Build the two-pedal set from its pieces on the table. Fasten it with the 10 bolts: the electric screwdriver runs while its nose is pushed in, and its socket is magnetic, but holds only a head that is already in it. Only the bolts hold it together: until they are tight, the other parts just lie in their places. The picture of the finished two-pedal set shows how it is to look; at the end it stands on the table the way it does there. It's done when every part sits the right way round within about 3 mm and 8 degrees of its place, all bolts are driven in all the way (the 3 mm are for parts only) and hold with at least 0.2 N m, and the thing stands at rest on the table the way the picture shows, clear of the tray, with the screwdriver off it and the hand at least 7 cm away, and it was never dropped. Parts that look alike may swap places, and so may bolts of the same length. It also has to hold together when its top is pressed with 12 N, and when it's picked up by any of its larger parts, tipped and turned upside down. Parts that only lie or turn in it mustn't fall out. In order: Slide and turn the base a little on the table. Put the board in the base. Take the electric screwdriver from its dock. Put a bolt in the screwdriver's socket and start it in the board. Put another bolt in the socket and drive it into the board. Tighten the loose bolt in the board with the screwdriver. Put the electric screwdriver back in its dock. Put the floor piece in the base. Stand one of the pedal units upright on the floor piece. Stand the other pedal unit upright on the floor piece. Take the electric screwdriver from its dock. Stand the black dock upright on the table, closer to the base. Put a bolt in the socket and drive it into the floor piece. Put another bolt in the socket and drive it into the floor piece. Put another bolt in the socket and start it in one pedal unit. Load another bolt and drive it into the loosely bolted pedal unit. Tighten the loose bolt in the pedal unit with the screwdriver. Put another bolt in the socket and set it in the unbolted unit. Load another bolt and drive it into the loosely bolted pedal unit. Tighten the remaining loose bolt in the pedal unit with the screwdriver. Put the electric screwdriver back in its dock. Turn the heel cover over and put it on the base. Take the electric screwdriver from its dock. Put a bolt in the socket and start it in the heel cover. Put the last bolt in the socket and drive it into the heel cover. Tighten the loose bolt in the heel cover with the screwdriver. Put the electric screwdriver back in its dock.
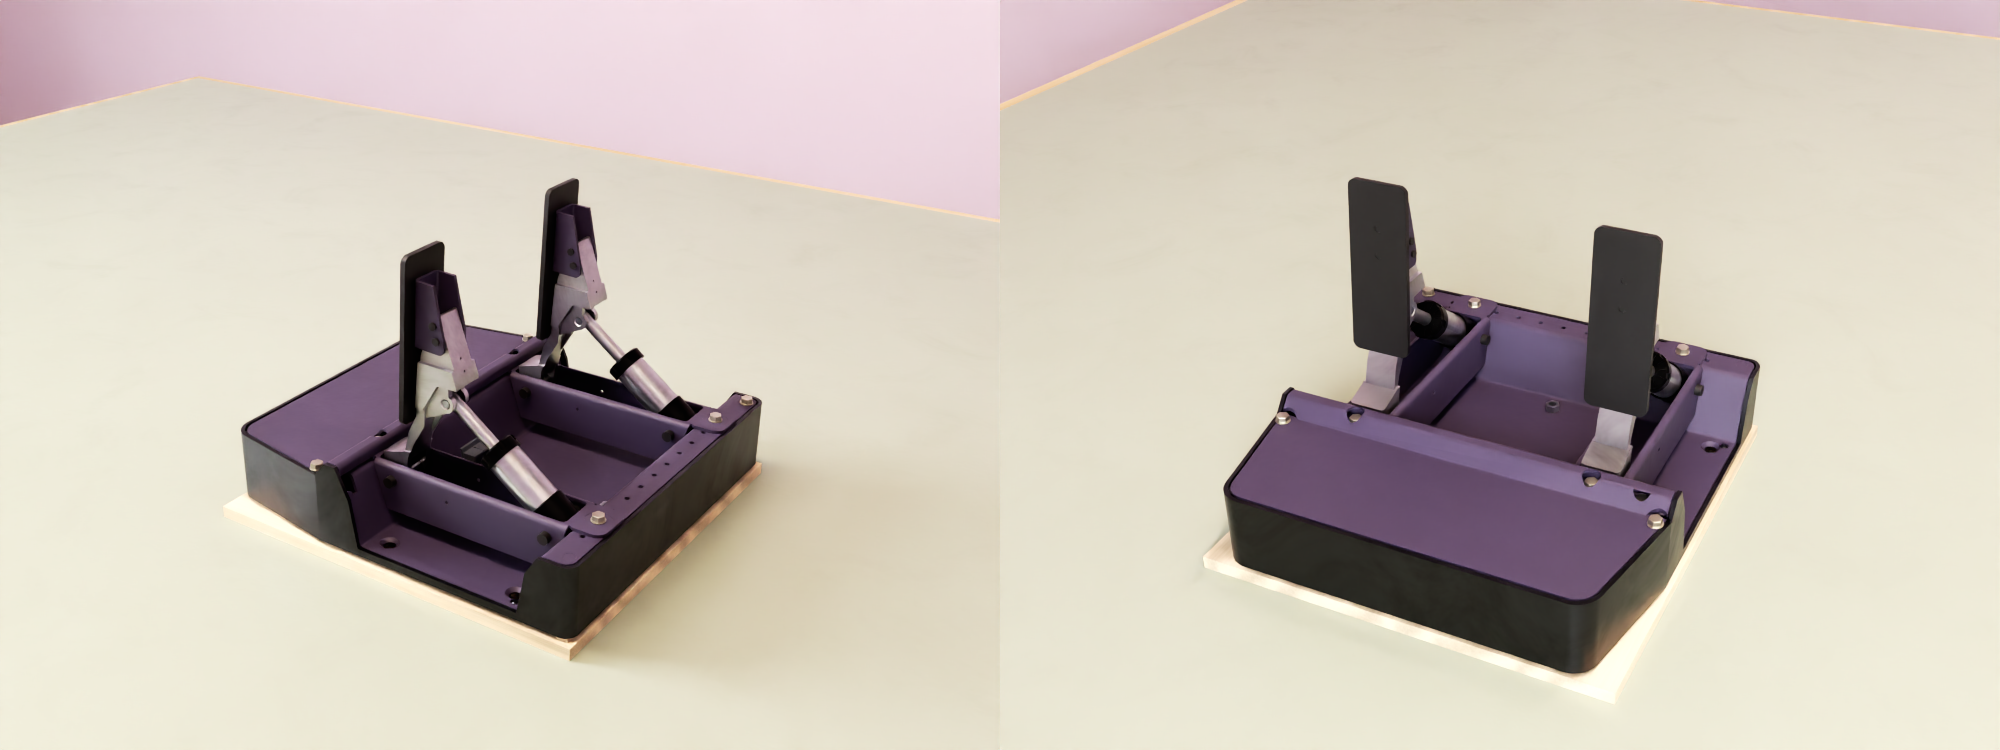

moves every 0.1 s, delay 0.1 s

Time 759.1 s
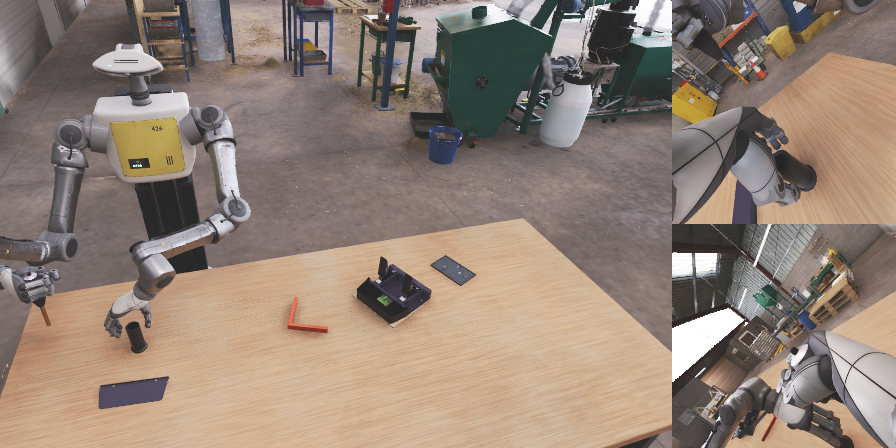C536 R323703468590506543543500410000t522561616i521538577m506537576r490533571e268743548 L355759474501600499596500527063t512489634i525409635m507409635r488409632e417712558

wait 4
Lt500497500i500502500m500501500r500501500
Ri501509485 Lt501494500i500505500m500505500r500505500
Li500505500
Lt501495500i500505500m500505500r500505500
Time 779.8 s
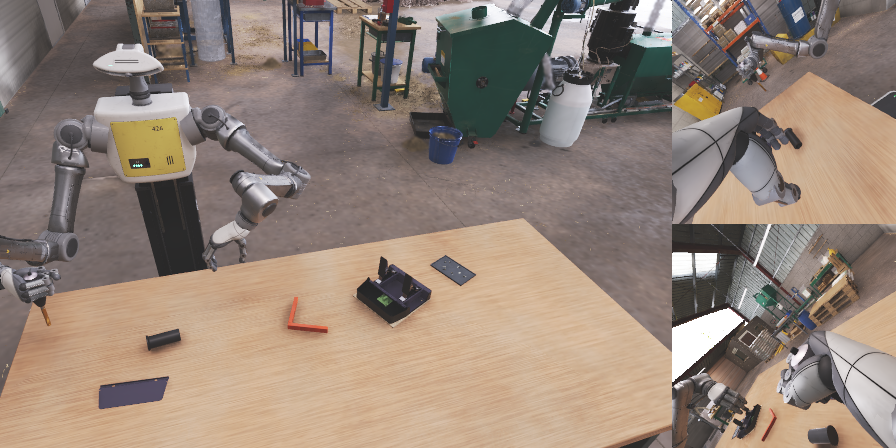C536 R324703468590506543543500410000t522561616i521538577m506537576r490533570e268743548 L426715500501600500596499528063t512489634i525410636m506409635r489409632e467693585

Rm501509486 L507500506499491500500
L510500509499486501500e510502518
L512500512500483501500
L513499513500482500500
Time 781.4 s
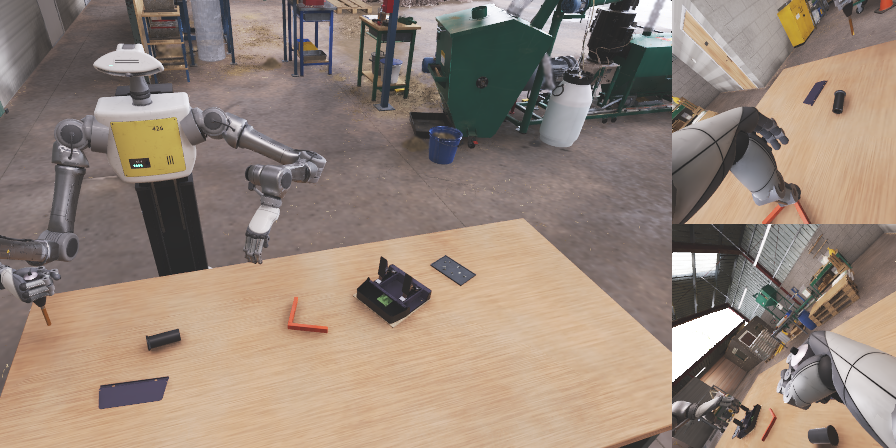C536 R324703468590506543543500410000t522561616i521538577m506537576r490533570e268743547 L447717515500600500531500595063t512489634i525410636m506409635r489409632e480697619

Ri500509485 L506500506500490500500
L503499504500494500500
Rr501510485
L500499501
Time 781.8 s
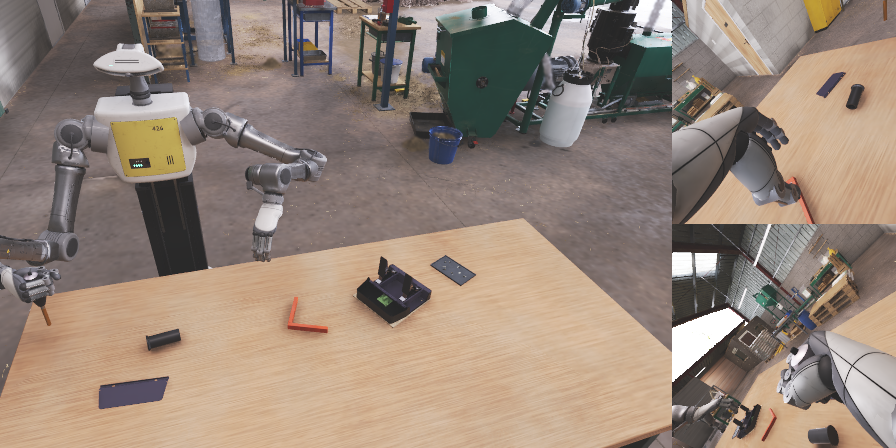C536 R324703468590506543543500410000t522561616i521538577m506537576r490533570e268743547 L450717518500600500516500599063t512489634i525410636m506409635r489409632e481697622

hold
hold
hold
hold
Rm500510487
hold
hold
Rr500510485
hold
hold
hold
hold
hold
hold
hold
hold
hold
hold
hold
hold
hold
hold
hold
hold
Rm501510487
hold
hold
hold
hold
Rm500510487
hold
hold
hold
hold
hold
Rm499510487
hold
Rr500510486
hold
hold
hold
hold
hold
hold
hold
Rm500509487
hold
hold
hold
hold
hold
hold
hold
hold
hold
hold
hold
hold
hold
hold
Rm501510487
hold
hold
hold
hold
hold
Rm500509486
hold
hold
hold
hold
hold
Rm499510487
hold
hold
hold
hold
hold
Rr501510485
hold
hold
Rm500510487
Rr500510485
hold
hold
hold
hold
Ri500510485
hold
hold
hold
hold
hold
hold
hold
hold
hold
hold
hold
hold
Rm501509486
hold
hold
hold
hold
Rm500510487
hold
hold
hold
hold
hold
hold
hold
Rm499510487
hold
hold
hold
hold
hold
hold
hold
Ri501509485
Rm500509487
hold
hold
hold
hold
hold
hold
hold
hold
hold
Rr500510486
hold
Ri500509485
hold
hold
hold
hold
hold
Rm501510487
hold
hold
hold
hold
Rm500509487
hold
hold
hold
hold
hold
Rm499510487
hold
hold
hold
hold
hold
hold
hold
hold
Rm500509486
hold
hold
hold
hold
hold
Rr500510485
hold
Rm500510487
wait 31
Rr500510486
hold
hold
hold
hold
hold
hold
hold
hold
hold
hold
hold
hold
hold
hold
hold
hold
hold
hold
hold
hold
hold
hold
hold
hold
Rm501510487
hold
hold
hold
hold
Rm500510487
hold
hold
hold
Rr501510485
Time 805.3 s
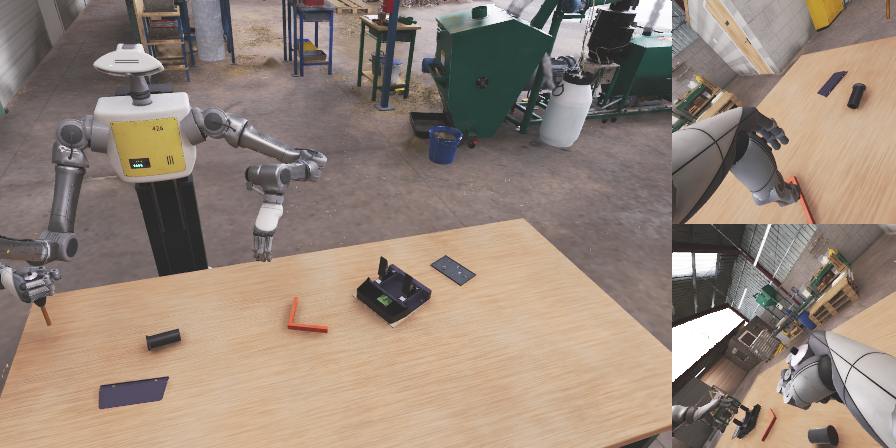C536 R324703468590506543543500410000t522561616i521538577m506537576r491533571e268743547 L450717518500600500516500599063t512489634i525410636m506409635r489409632e481697622

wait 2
Rm499510487
Ri500510486
hold
L496502499500499500500
L491506496500498501500
L483511491499496503500
Rr500510486 L475515486499494505500
L467520482499492506500
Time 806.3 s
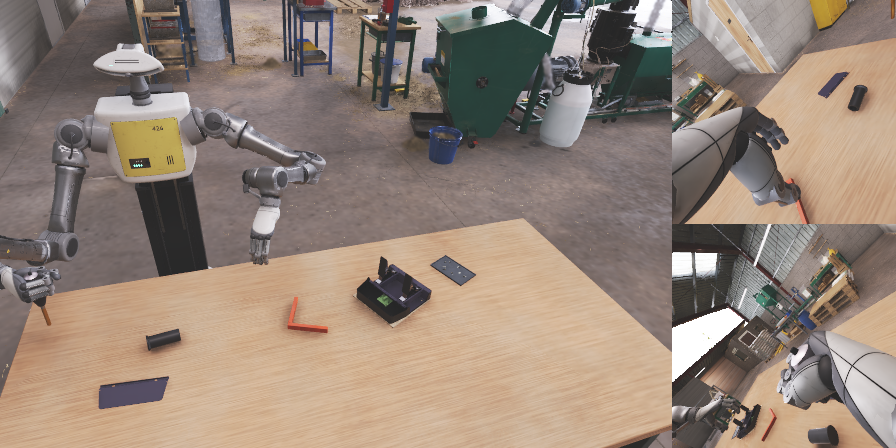C536 R324703468590506543543500410000t522561616i521538577m506537576r491533571e268743547 L445721515497600500511501599063t512489634i525410636m506409635r489409632e478702618

Ri500509485 L463524479498491507500
L460526478498490507500
L460526479498490507500
L459526479498490507500
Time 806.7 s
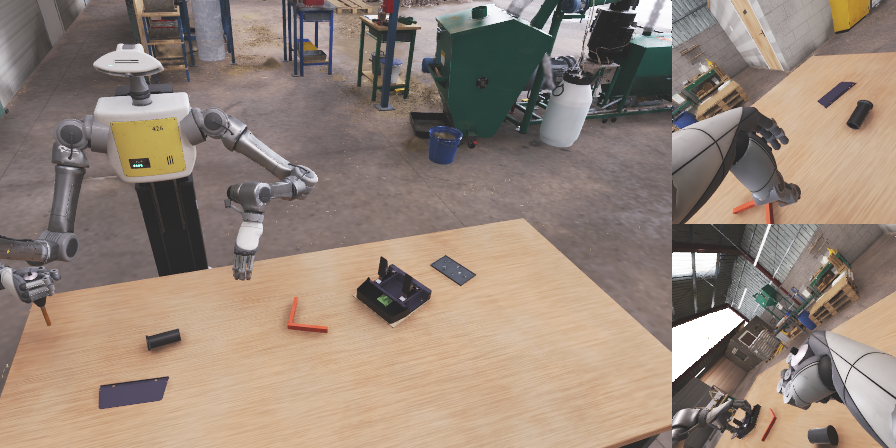C536 R324703468590506543543500410000t522561616i521538577m506537576r490533571e268743547 L432730507488599498500502600063t512489634i525410636m506409635r489409632e471712610

Rm500509486 L459527479498490507500
L459526478498490507500
L460526478498490507500
L460526479498490507500
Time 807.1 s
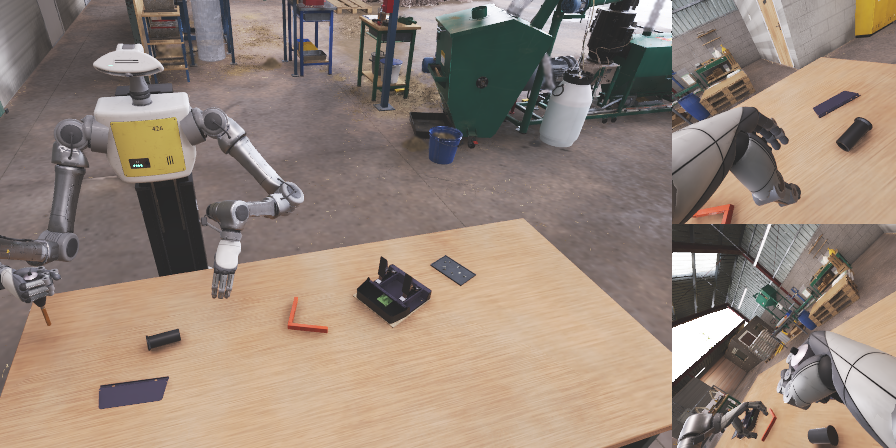C536 R324703468590506543543500410000t522561616i521538577m506537576r490533571e268743547 L414741498478597494485502599063t512489634i525410636m506409635r489409632e458725602

L461526480498490507500
L462527479498490507500
L463528479498490507500
Rr500510485 L464528479498490506500
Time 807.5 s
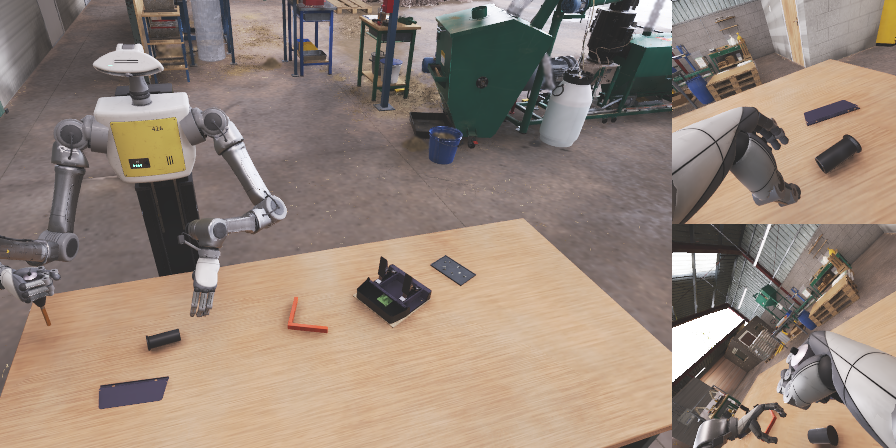C536 R324703468590506543543500410000t522561616i521538577m506537576r490533571e268743547 L397752489469594489470501596063t512489634i525410636m506409635r489409632e441736595

L466528481498491506500
L473526485498494504500
L480523489499496502500
L489517494499498501500
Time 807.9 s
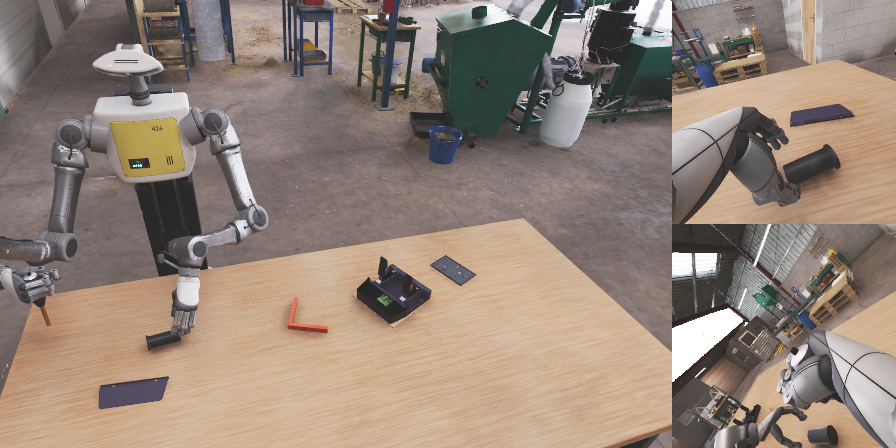C536 R323703468590506543543500410000t522561616i521538577m506537576r490533570e268743547 L381765481463591484459500591063t512489634i525410636m506409635r489409632e423743591

L494511498
Rm501510487 L499505500
L500501501
hold
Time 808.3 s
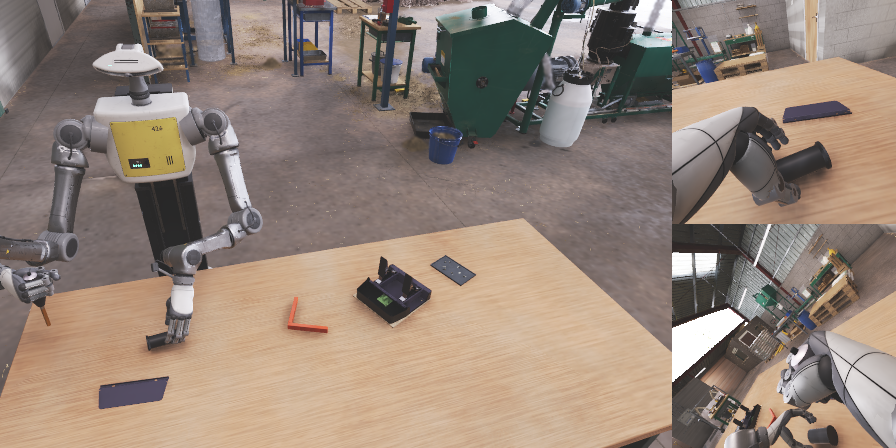C536 R323703468590506543543500410000t522561616i521538577m506537576r490533570e268743547 L379769479462591483458500591063t512489634i525410636m506409635r489409632e421744591

hold
hold
hold
Rm500510487
hold
hold
Ri501509485
hold
hold
hold
Rm499509487
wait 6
Ri500509484
hold
hold
Rm500510487 L499501501
L498503500
Rr500510486 L497507499
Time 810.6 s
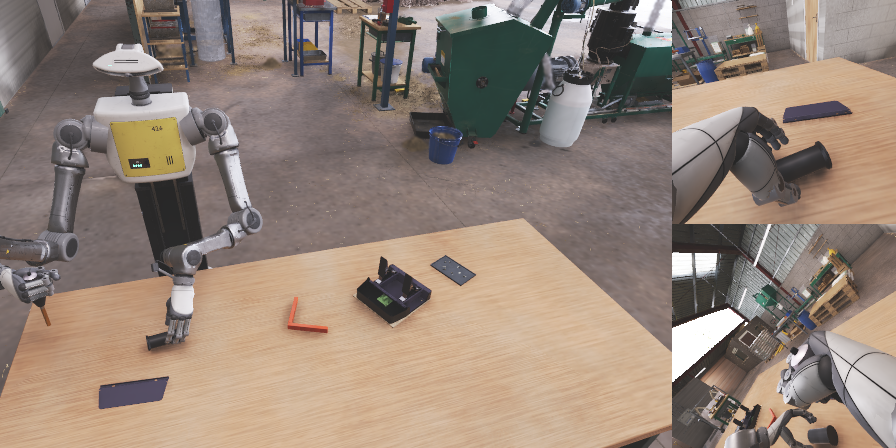C536 R323703468590506543543500410000t522561616i521538577m506537576r490533570e268743547 L378770479462591483458500591063t512489634i525410636m506409635r489409632e420745591

L497510498
L497510498499499501500
L497508499
L498504500
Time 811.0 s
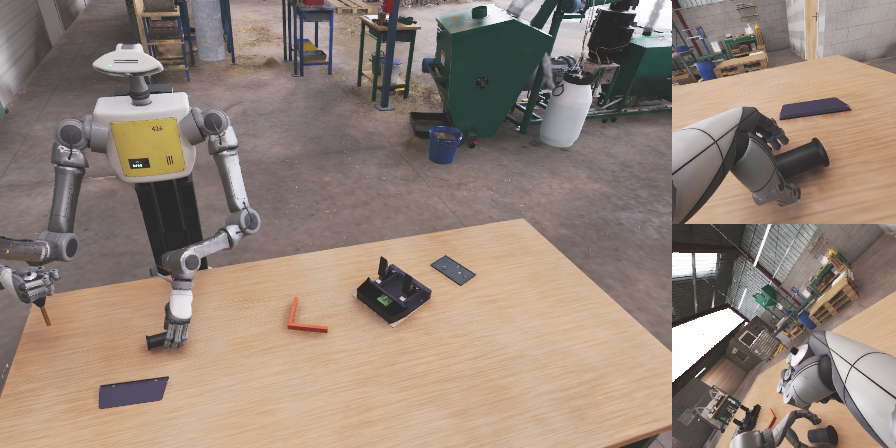C536 R323703468590506543543500410000t522561616i521538577m506537576r490533571e268743547 L377774478462591482457500591063t512489634i525410636m506409635r489409632e418745591

hold
hold
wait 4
Lt500497500i500501500m500502500r500502500
Lt501494500i500504500m500505500r500505500
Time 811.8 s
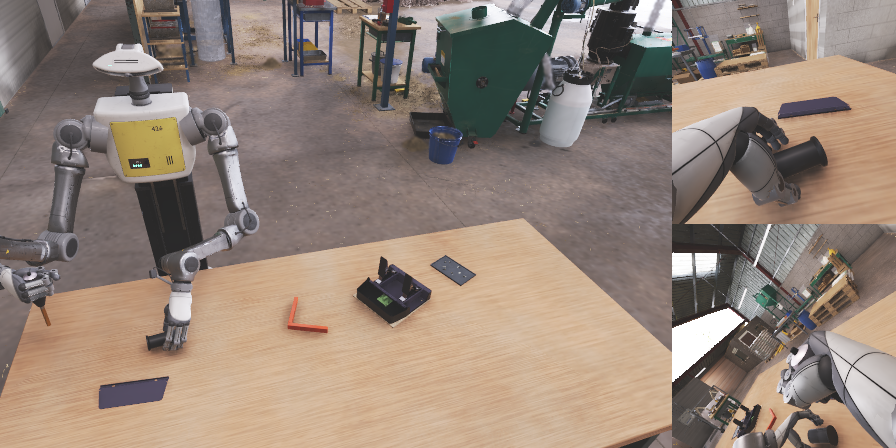C536 R323703468590506543543500410000t522561616i521538577m506537576r490533571e268743547 L376775478462591482457500590062t512488634i525410636m506410635r489409632e417746592

Lm500505500
Lt501496500i500505500m500505500r500505500
Rm501509486 Lt501496500i500505500m500505500r500505500
Li500505500m500505500r500505500
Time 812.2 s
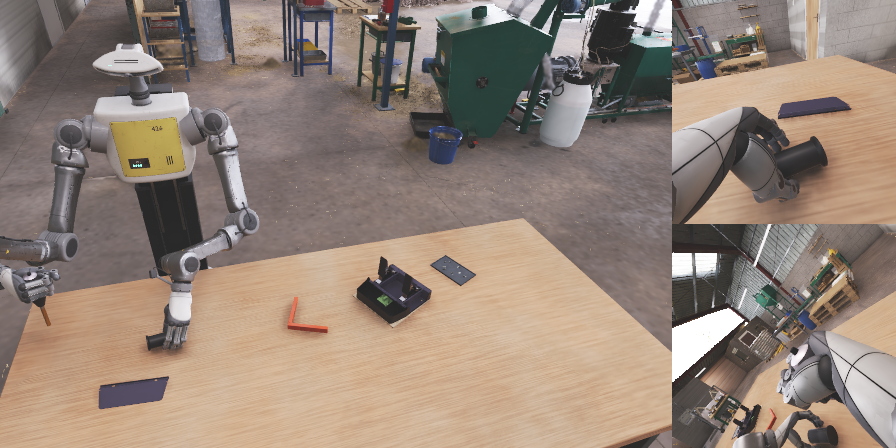C536 R323703468590506543543500410000t522561616i521538577m506537576r490533571e268743547 L376775478462591482457500590051t513483634i525415636m506416635r489415632e417746592

Lt501497500i500506500m500505500r500505500
Ri500509485 Lt501497500i500506500m500505500r500505500
Lt501496500i500506500m500505500r500506500
Rm500510487 Li500506500m500505500r500506500
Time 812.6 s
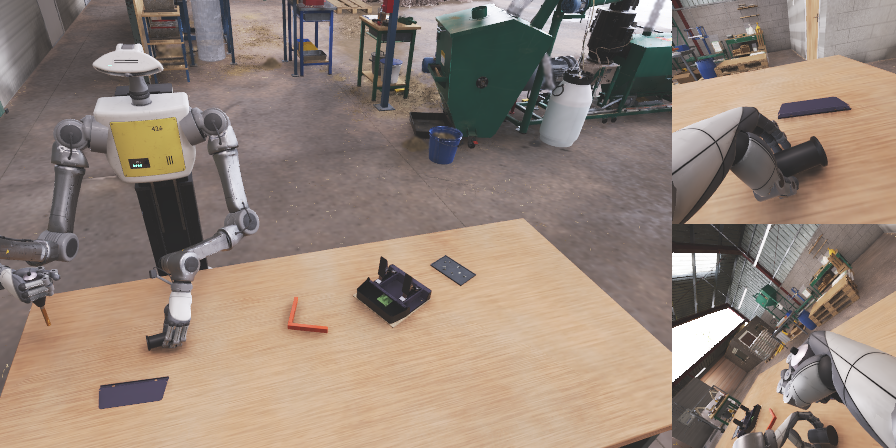C536 R323703468590506543543500410000t522561616i521538577m506537576r490533571e268743547 L376775478462591482457500590040t514479634i525422636m506422635r489421632e417746592

Lt501496500i500501500m500505500r500506500
Lt500493499i500505499m500502499r500505500
Lt502479495i499512497m500505498r500504499
Lt503467489i498519494m500509496r500506498
Lt503466489i498520494r500507498
Lt503465488i498521493m500512496r500506498
Lt503465488
Lt503465488
